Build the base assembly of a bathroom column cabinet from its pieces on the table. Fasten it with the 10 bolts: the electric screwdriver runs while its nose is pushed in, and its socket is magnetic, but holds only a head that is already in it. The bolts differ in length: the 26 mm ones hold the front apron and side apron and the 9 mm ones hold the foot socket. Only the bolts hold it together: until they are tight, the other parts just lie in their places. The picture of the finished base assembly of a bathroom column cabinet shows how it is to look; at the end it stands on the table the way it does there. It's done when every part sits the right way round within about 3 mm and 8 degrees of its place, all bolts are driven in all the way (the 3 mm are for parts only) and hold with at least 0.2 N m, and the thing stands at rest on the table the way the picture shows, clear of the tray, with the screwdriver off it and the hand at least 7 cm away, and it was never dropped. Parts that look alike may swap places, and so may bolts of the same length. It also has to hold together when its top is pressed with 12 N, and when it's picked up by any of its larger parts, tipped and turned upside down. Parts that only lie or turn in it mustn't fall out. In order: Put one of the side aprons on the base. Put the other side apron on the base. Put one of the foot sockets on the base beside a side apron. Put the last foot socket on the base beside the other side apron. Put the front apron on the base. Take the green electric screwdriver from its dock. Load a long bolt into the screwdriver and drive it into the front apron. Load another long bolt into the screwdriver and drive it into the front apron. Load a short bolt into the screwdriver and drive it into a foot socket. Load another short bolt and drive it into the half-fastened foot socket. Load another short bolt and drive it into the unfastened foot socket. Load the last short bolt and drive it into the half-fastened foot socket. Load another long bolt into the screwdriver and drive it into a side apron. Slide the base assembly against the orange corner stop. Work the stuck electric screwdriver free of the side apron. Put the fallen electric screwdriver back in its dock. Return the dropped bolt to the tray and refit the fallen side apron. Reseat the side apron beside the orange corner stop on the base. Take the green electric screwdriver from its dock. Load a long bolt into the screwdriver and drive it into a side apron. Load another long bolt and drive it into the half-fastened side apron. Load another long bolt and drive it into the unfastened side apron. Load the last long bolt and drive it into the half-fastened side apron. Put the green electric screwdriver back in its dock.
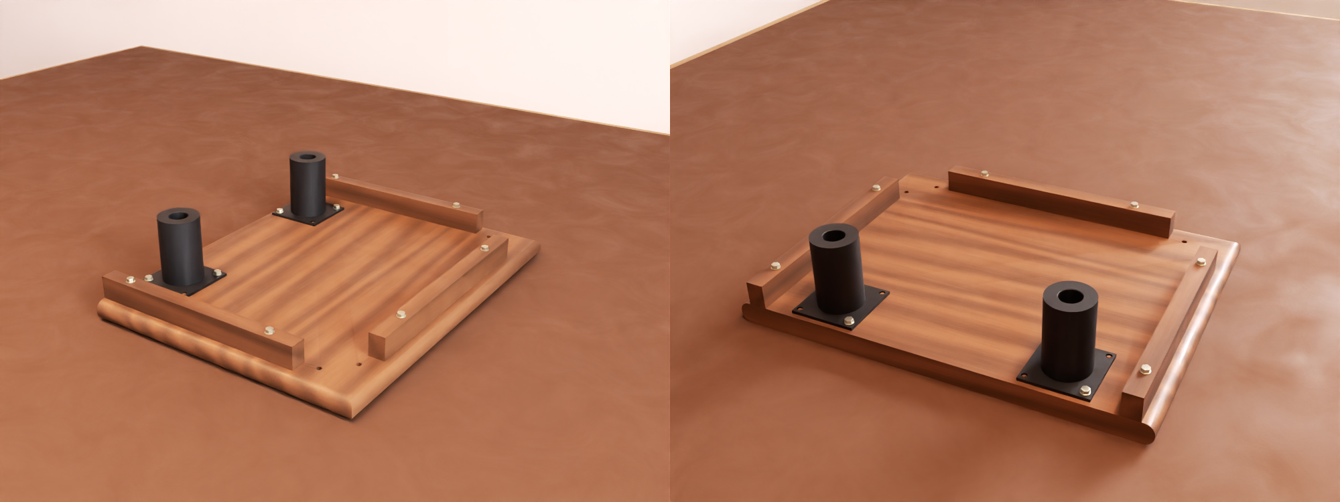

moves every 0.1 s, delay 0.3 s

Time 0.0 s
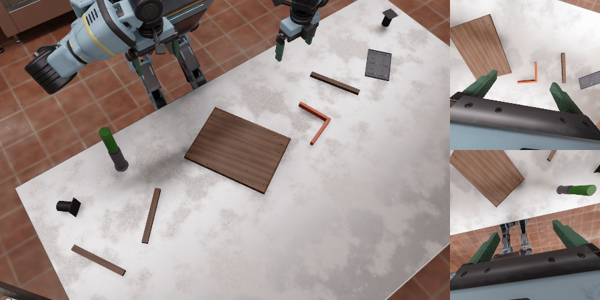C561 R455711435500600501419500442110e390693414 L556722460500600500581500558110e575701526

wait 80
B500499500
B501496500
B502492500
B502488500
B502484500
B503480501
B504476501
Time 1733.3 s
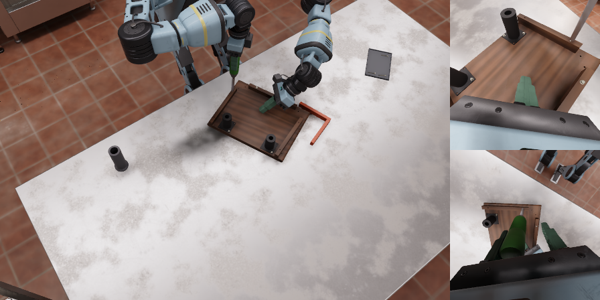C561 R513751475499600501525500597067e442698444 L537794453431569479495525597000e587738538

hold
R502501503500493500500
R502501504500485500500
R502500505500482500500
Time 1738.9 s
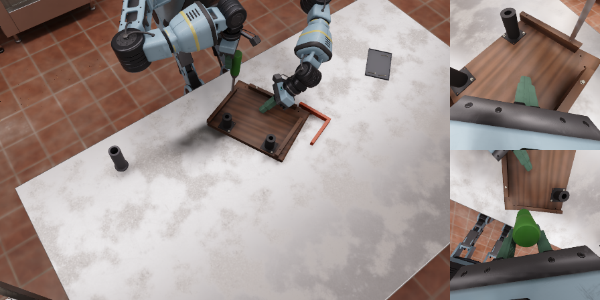C561 R507751473500600501475501403036e437707443 L537794453431569479495525597000e586738538

hold
hold
hold
hold
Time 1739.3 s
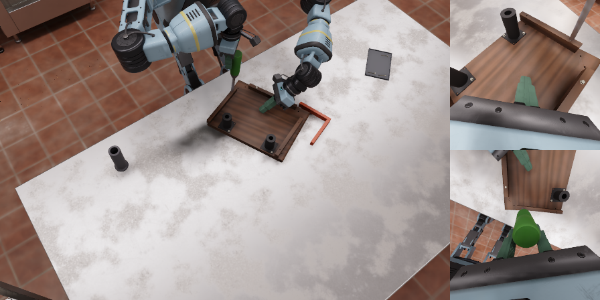C561 R507751472500600501475501403036e437706443 L537794453431569479495525597000e586738538

hold
hold
hold
hold
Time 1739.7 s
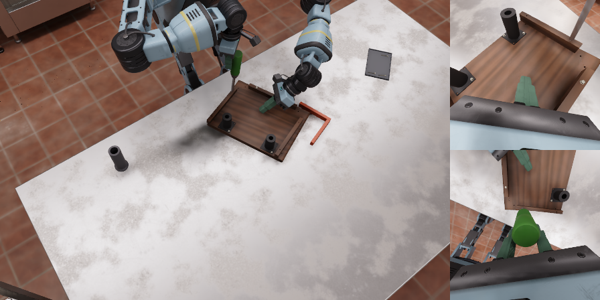C561 R507751472500600501475501403036e437706443 L537794453431569479495525597000e586738538

hold
hold
hold
hold
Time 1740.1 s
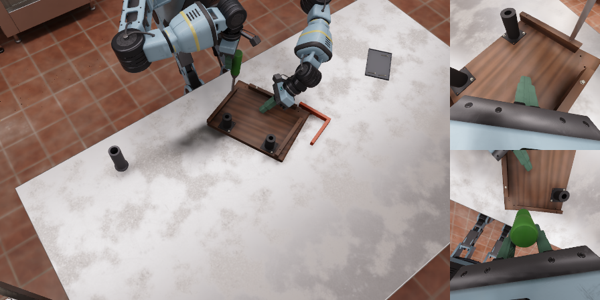C561 R507751472500600501475501403036e437706443 L537794453431569479495525597000e586738538

hold
hold
hold
hold
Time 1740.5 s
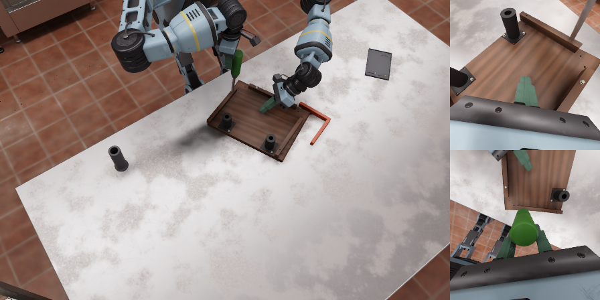C561 R507751472500600501475501403036e437706443 L537794453431569479495525597000e586738538

hold
hold
hold
hold
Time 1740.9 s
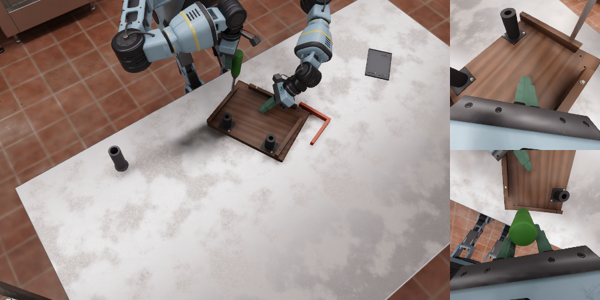C561 R507751472500600501475501403036e437706443 L537794453431569479495525597000e586738538

hold
hold
hold
hold
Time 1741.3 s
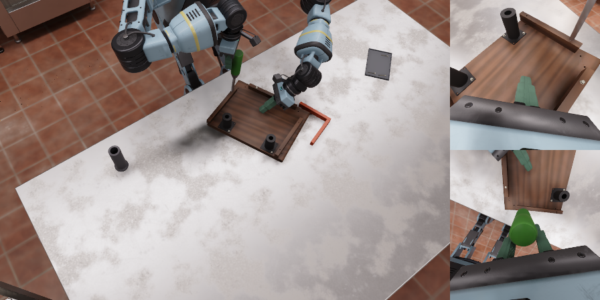C561 R507751472500600501475501403036e437706443 L537794453431569479495525597000e586738538

hold
hold
hold
hold
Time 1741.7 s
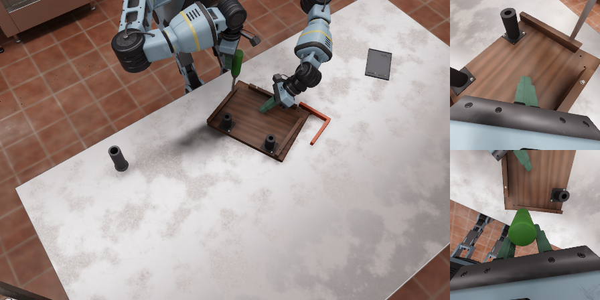C561 R507751472500600501475501403036e437706443 L537794453431569479495525597000e586738538

hold
hold
hold
hold
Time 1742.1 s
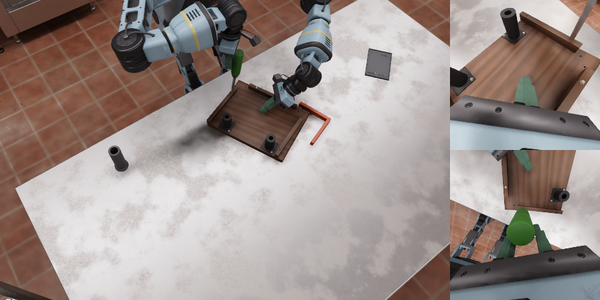C561 R507751472500600501475501403036e437706443 L537794453431569479495525597000e586738538

hold
hold
hold
hold
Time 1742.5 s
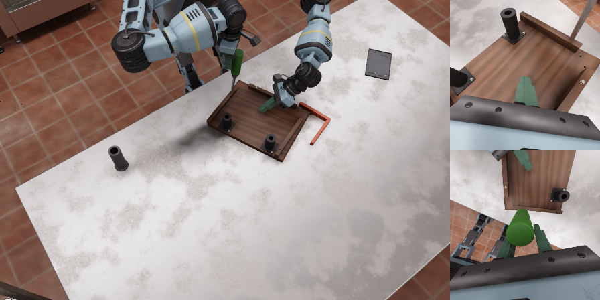C561 R507751472500600501475501403036e437706443 L537794453431569479495525597000e586738538

hold
hold
hold
hold
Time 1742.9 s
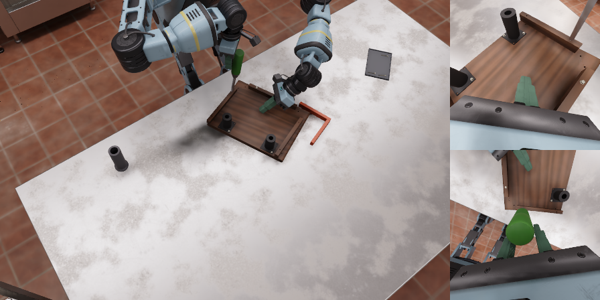C561 R507751472500600501475501403036e437706443 L537794453431569479495525597000e586738538

hold
hold
hold
hold
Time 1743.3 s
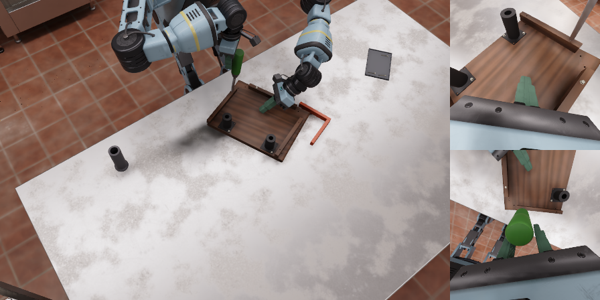C561 R507751472500600501475501403036e437706443 L537794453431569479495525597000e586738538

hold
hold
hold
hold
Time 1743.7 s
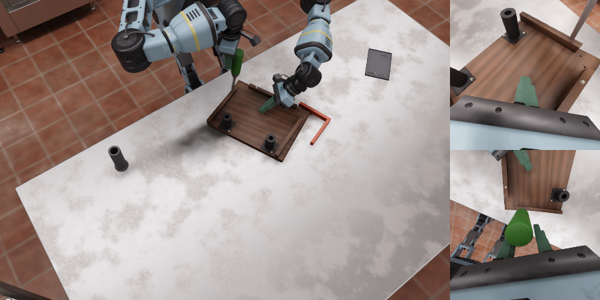C561 R507751472500600501475501403036e437706443 L537794453431569479495525597000e586738538

hold
hold
hold
hold
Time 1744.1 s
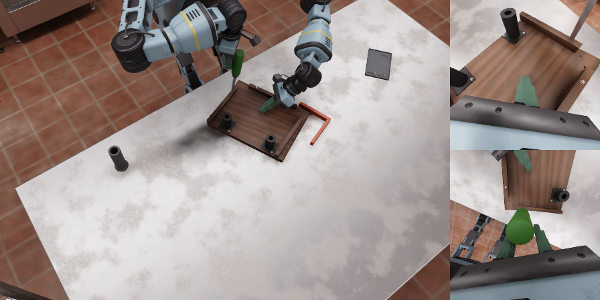C561 R507751472500600501475501403036e437706443 L537794453431569479495525597000e586738538

hold
hold
hold
hold
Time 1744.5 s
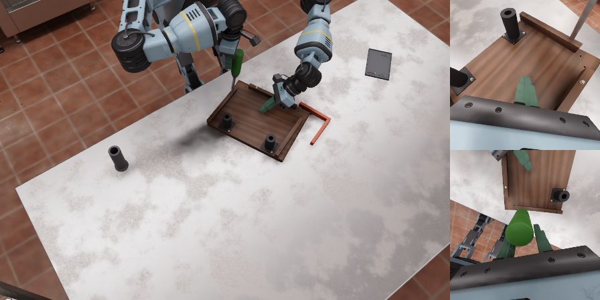C561 R507751472500600501475501403036e437706443 L537794453431569479495525597000e586738538

hold
hold
hold
hold
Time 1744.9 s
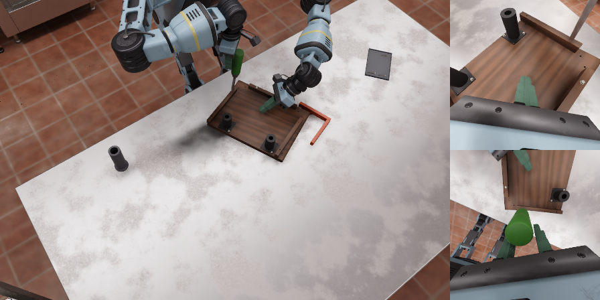C561 R507751472500600501475501403036e437706443 L537794453431569479495525597000e586738538

hold
hold
hold
hold
